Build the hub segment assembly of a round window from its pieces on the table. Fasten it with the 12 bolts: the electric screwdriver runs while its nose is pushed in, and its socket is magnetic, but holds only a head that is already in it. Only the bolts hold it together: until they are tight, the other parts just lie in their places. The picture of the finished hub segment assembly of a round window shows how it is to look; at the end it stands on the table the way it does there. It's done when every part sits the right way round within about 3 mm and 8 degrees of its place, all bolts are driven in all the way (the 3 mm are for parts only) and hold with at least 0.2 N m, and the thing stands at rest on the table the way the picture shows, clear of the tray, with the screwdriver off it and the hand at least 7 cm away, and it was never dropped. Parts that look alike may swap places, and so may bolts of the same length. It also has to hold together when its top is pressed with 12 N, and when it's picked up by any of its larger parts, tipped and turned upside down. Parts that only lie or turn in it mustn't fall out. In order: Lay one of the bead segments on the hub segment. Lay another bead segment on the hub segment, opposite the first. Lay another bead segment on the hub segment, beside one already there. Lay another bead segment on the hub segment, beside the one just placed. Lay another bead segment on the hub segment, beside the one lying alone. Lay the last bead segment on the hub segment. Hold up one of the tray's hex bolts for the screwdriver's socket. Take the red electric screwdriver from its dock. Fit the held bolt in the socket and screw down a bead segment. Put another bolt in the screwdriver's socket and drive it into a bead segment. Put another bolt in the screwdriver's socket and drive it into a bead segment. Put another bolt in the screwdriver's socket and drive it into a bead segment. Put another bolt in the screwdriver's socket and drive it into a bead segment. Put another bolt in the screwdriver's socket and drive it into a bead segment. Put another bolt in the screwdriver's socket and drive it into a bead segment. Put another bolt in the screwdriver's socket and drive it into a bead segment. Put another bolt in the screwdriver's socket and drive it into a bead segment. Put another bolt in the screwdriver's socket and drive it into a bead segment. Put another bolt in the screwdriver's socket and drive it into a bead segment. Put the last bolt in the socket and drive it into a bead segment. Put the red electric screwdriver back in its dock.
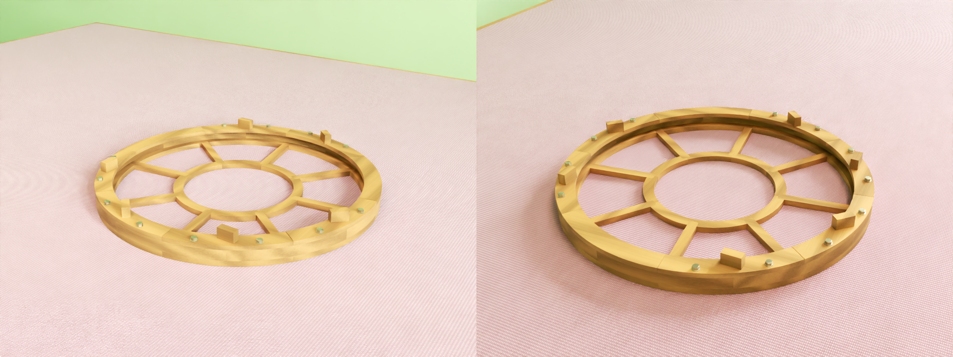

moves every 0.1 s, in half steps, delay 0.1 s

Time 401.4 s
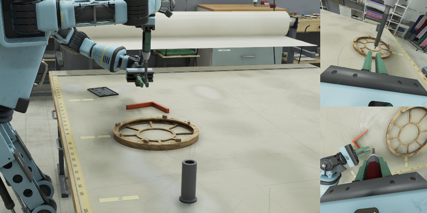C516 R488587753500600500516500401032e479541678 L486624761523518404403495476012e404593835

R463516426 L442516586526488555495
R459526418e511512418 L440520586529480561500
R457528418 L439520578531476563500
R457532416 L439520574531472561500
R457534416 L441520574532468559500
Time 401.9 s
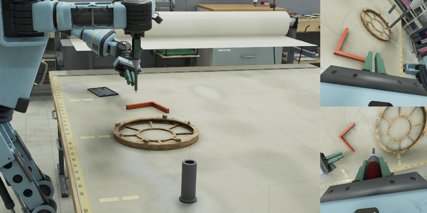C516 R478592733501600500516500401032e482543658 L471629782520552417422458455009e393576851

R459532416 L443518574534462555500
R459532420 L445516574534460553500
R463538430 L445514574534456549500
R468544443 L443516574536452548500
R480542461 L443516578536448542500e467464513
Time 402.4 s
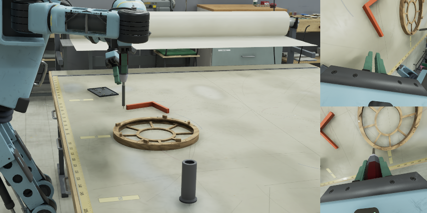C516 R468602713500600500516500401032e480549638 L456633802514582445470450419009e383560858

R491538480e495516482 L441518582538446538500
R498530492 L436520583539446534500
R500516498 L436520583539444528500
L437530581537446524500
R500500500 L445534576535450517500
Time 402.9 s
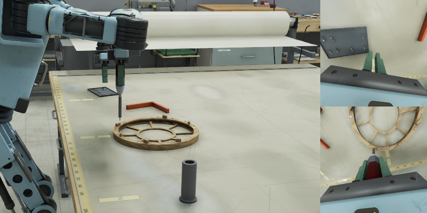C516 R466611708500600500516500401032e478554632 L439639824505598482528481406009e373553860

L458540558528462511500
L470542539518476507500
L483536521
L494524508
L500512502502500500500
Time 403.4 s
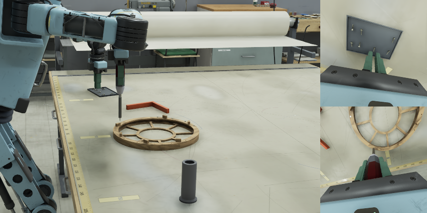C516 R466611708500600500516500401032e478554632 L431648836499600500551500414009e369554860

hold
L500500498500500500500
hold
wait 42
R500500502 L500504500
R498506504 L500510500
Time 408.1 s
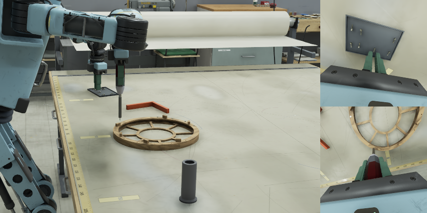C516 R466611708500600500516500401032e478554632 L431649836499600500551501414009e370555860

R496510504 L500514500
R498510502 L500516500
R500506502 L500514500
R500504500 L500512500
R500502500 L500510500
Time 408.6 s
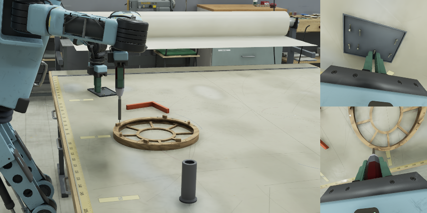C516 R465613709500600500516500401032e479555633 L431653836499600500550501414009e371556860

L500508500
hold
L500504500500500500491
hold
hold
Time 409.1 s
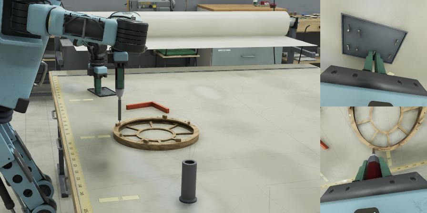C516 R465614709500600500516500401032e478556633 L431654835500600500550500414002e372557860

hold
hold
R500500500
R500500498
hold
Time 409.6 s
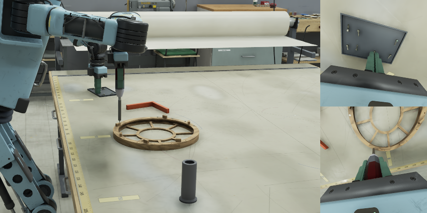C516 R465614709500600500516500401032e478556633 L431654835500600500550500414002e372557860

R500498502
hold
hold
hold
R502500500
R500502500
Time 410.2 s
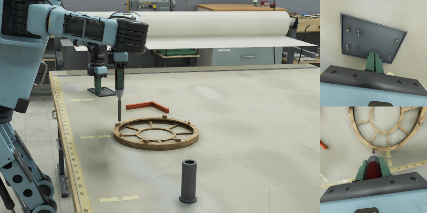C516 R465614709500600500516500401032e478556633 L431654835500600500550500414002e372557860

hold
hold
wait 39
R500504502 L498498502
R500510500 L498490502
R500512500 L504478496498502500500
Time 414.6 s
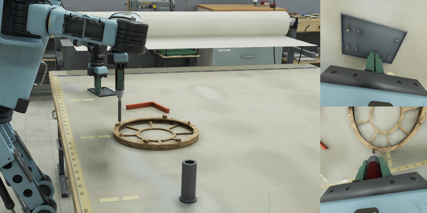C516 R465615709500600500516500401032e478556633 L431654836499600500551501414002e372557860

R500512500 L508468488494508500500
R500514500 L515462481490516500500
R500512500 L521458475484524501500
L527460469480530501500
L536466461476536497500
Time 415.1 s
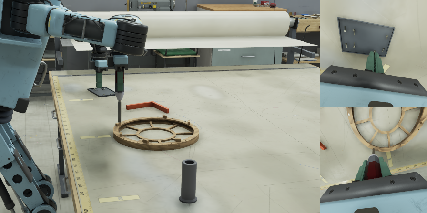C516 R465617709500600500516500401032e478557633 L433645832499600493541494409002e371555860

R498510498 L540472456474538495500
L540476454474538495500e536498498
L538478454474538493500
R500510500 L536482455472538491500
L536486455472538489500
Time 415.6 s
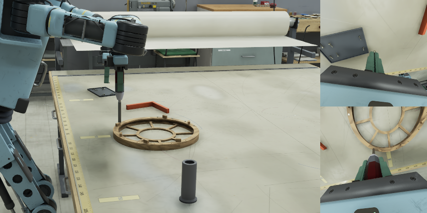C516 R465617709500600500516500401032e478558633 L443638820496596471507471404002e379554860

L536488455473536487500
R500510498 L536488455473536485500
L534490455473534483500
R500510500 L536490457473534483500
R500510500 L536490459473534481500
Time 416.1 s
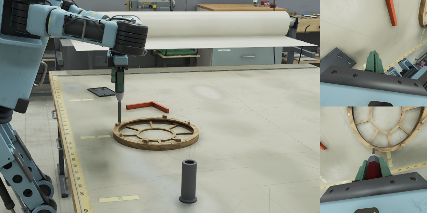C516 R465617709500600500516500401032e478558633 L453634808494586449472450418002e388558857

R500512500 L536490459471532479500
L534490459471530477500
L536490459471528475500
L536490459471528475500
L534490457471526475500
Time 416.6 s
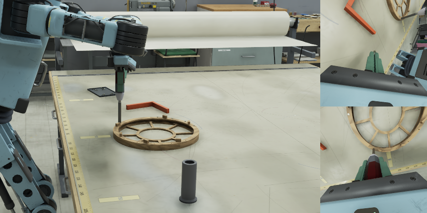C516 R465617709500600500516500401032e478558633 L462632797492571430440440446002e397565853

L534490457471524473500
L534490457471524471500e533526473
L536490457471522469500
L536490457471520467500
R498510500 L536492457471518469500
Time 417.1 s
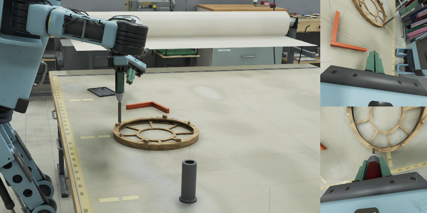C516 R465617709500600500516500401032e478558633 L471629786490552415417449479002e406573846

L538488458471516467500
R500510500 L540488456471514467500
L540488452471512467500
R500510498 L538490450471512467500
L534492449473510469500
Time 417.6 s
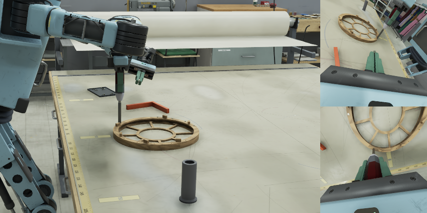C516 R465617709500600500516500401032e478558633 L481626774489531405403475503002e415583835

R500512500 L530494447475506471500
L524496451481504477500
L516500459491502488500
L509502466
L505502472500500498500
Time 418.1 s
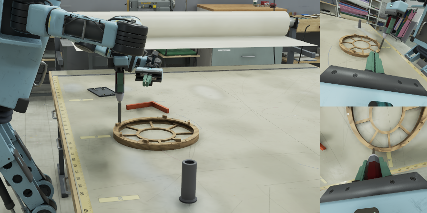C516 R465618709500600500516500401032e478558633 L488624761488515402401499512002e423590822

L503502476
L501502482
L500502490
hold
hold
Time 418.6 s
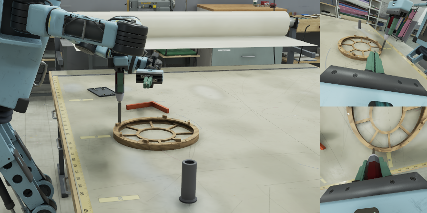C516 R465618709500600500517500401032e478558633 L489624755488515402401500512002e423591820

hold
hold
hold
hold
hold
L500500500
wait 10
R500508498
R506502494504500504500
R513498487510500510500
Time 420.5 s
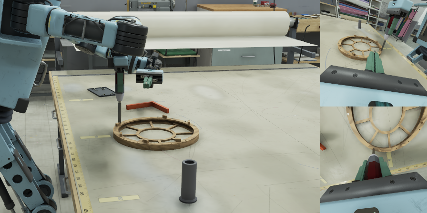C516 R466618709500600500517500401032e478558633 L489624755489515402401500512002e423591820

R521500477517502519500
R527502471523500525500
R531506469525500527500
R531508471523500527500
R529510475521500525500 L500500500498500500500
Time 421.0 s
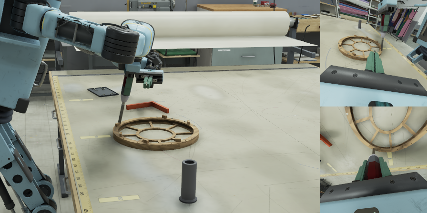C516 R472618702479596519514522404032e472560618 L489624755489515402401500512002e423591820

R525508479519500519500
R519498487512502508500
R512482495
R513456515496500496500e515474517
R521434535492500494500
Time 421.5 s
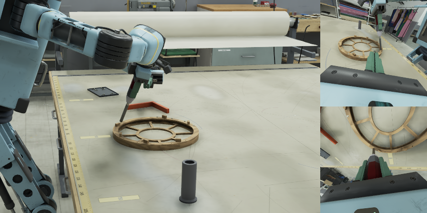C516 R477617699468590529510534407032e467562611 L489624755489514402401500511002e423591820

R524430559490500490500
R521438577489500488500
R518442589487500485500
R516444593485500483500
R516446593485500481500e529448613
